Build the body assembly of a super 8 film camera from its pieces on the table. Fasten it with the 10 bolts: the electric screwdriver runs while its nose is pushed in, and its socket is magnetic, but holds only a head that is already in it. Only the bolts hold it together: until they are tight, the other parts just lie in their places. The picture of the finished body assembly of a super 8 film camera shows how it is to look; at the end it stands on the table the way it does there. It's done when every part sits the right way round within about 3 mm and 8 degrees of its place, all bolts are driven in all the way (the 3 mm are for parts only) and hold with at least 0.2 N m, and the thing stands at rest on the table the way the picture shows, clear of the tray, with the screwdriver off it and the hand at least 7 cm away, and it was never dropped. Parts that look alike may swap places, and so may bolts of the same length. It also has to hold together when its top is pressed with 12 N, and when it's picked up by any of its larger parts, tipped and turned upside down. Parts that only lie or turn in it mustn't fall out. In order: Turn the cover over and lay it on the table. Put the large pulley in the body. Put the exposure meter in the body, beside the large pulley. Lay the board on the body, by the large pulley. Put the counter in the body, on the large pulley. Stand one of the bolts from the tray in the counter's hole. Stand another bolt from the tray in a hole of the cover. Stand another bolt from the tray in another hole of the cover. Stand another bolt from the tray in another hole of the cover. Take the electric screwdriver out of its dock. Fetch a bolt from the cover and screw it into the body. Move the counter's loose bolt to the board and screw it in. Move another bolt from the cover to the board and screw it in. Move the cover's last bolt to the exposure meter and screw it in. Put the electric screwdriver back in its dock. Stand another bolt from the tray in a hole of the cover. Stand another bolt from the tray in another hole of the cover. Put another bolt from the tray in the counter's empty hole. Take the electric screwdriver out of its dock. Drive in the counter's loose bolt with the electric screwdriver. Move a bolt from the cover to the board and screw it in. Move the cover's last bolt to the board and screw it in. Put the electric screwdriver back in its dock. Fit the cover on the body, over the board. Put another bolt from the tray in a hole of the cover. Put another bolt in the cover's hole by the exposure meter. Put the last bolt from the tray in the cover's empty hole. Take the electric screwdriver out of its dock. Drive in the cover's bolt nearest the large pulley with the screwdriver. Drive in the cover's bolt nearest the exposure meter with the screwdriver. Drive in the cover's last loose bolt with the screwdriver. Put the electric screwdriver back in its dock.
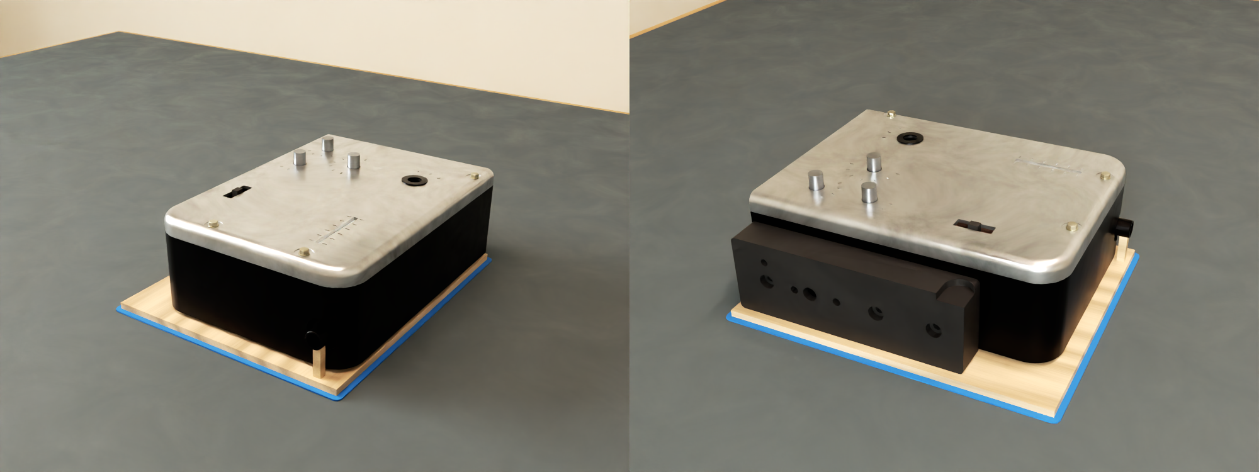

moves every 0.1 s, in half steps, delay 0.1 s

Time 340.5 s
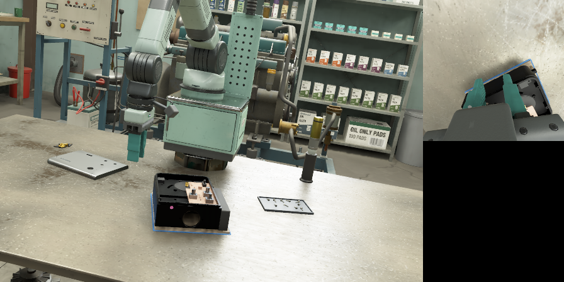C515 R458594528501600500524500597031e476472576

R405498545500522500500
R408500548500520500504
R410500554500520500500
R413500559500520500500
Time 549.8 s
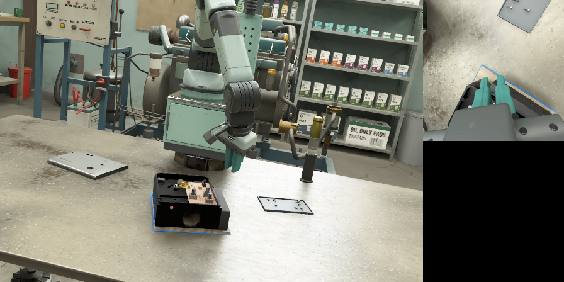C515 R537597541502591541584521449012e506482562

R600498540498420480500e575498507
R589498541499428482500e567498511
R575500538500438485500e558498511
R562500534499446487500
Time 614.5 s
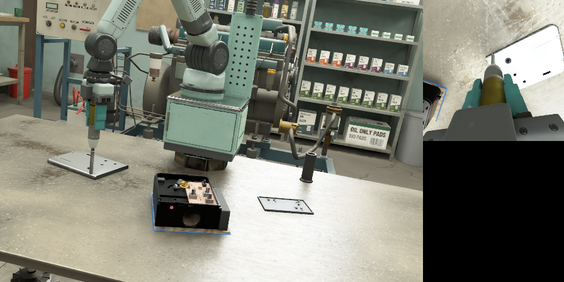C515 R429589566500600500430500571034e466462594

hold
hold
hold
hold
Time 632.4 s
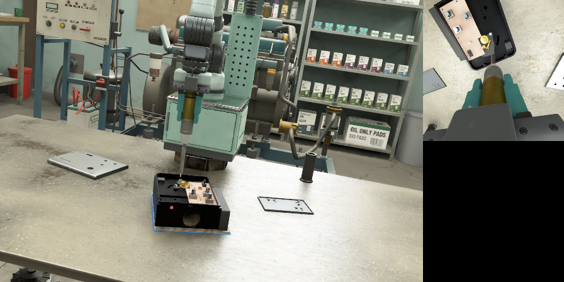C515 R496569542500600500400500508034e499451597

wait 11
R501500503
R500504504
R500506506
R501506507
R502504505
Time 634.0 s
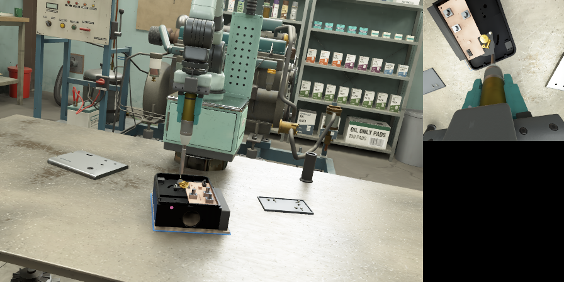C515 R496571543500600500400500508034e499451597

R501504503
R499504502
R500504500
R500504500
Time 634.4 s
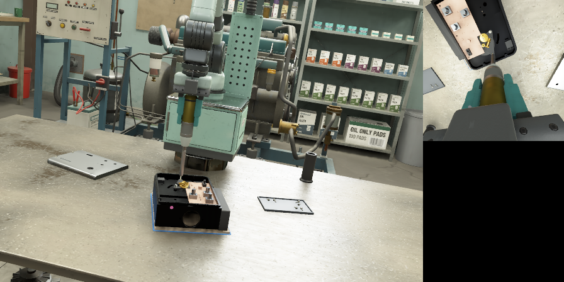C515 R496572543500600500400500508034e499451596

R501504498
R500504500
R500504500
hold
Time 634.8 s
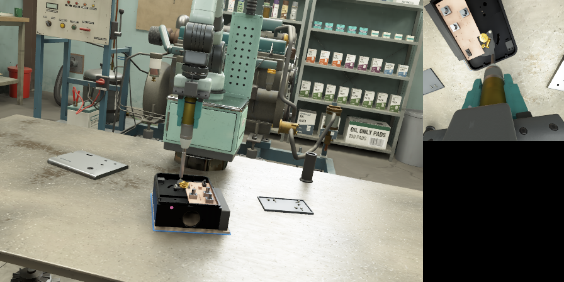C515 R496573543500600500400500508034e499452595

R500500500
R500502500
hold
R500498500
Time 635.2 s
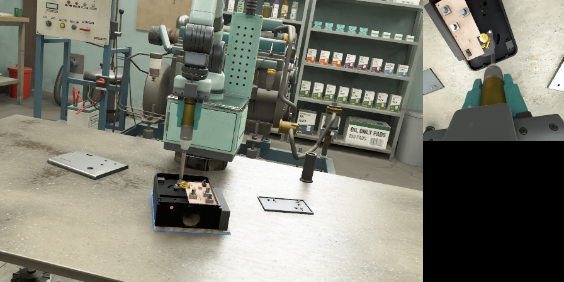C515 R496574543500600500400500508034e499452595

hold
hold
hold
hold
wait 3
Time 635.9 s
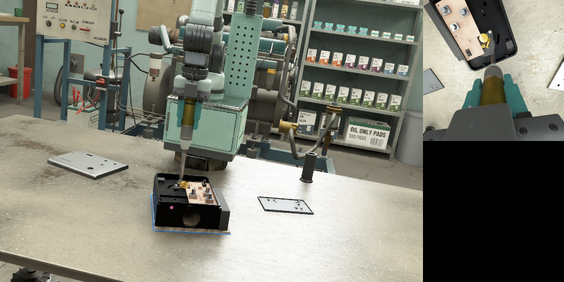C515 R496574543500600500400500508034e499452595

hold
hold
hold
hold
hold
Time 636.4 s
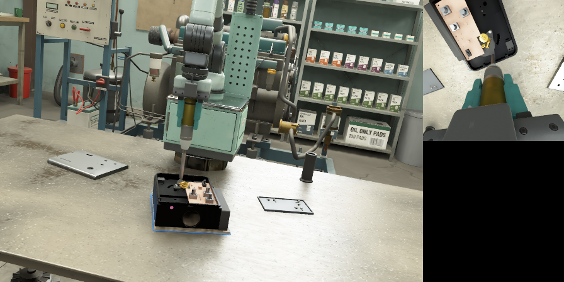C515 R496574543500600500400500508034e499452595

hold
hold
hold
hold
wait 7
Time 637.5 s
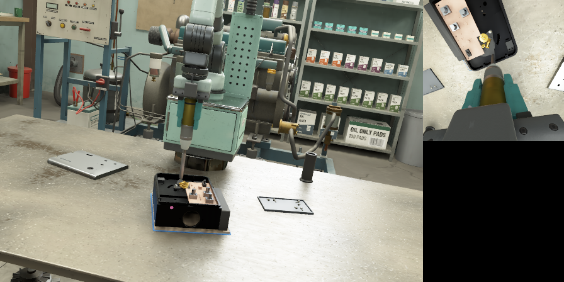C515 R496574543500600500400500508034e499452595

hold
hold
hold
hold
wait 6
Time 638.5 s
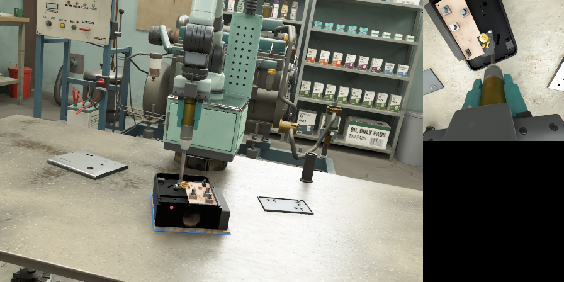C515 R496574543500600500400500508034e499452595

hold
hold
hold
hold
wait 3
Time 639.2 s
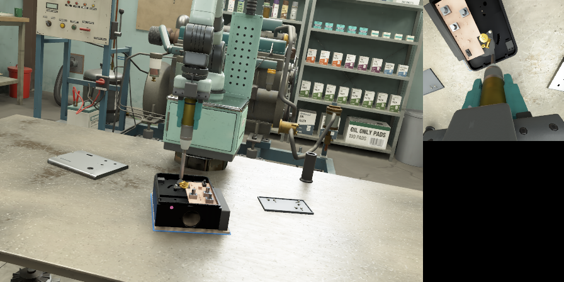C515 R496574543500600500400500508034e499452595

hold
hold
hold
hold
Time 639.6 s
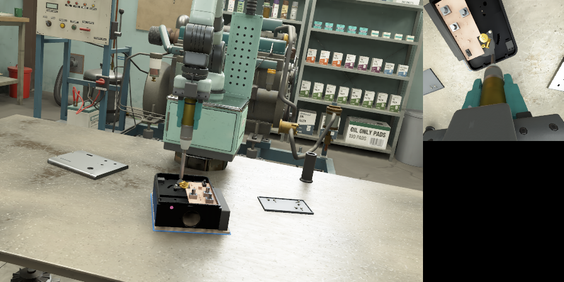C515 R496574543500600500400500508034e499452595

hold
hold
hold
hold
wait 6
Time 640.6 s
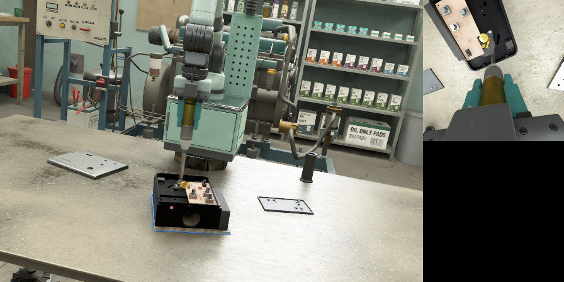C515 R496574543500600500400500508034e499452595

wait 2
R500500500
R500502500
R500506500
hold
R499506502
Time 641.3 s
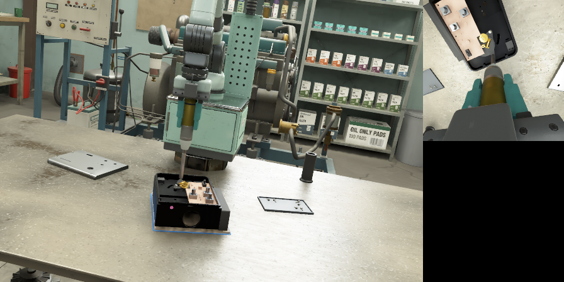C515 R496574543500600500400500508034e499452595

R499506502
R499506502
R499506502
hold
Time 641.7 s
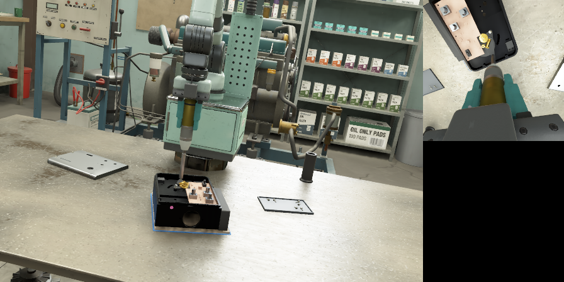C515 R496574543500600500400500508034e499452595

R500506500
R503506499
hold
hold
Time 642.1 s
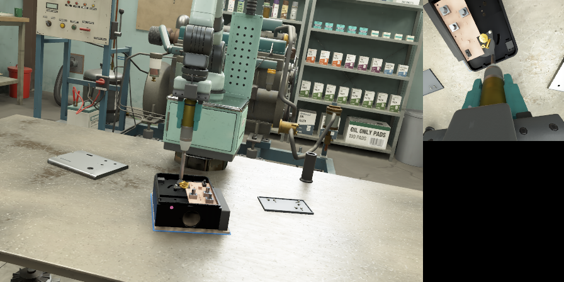C515 R496575543500600500400500508034e500452594

R501506503
hold
hold
R500506504
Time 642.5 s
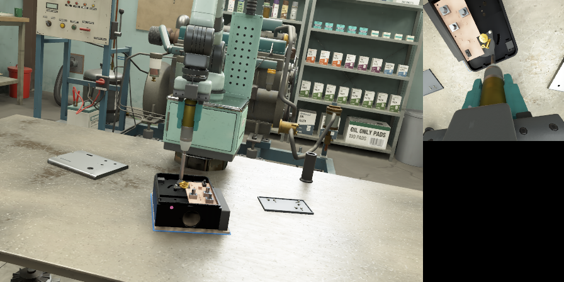C515 R496575543500600500400500508034e500452594

R498506504
hold
R497506501
hold
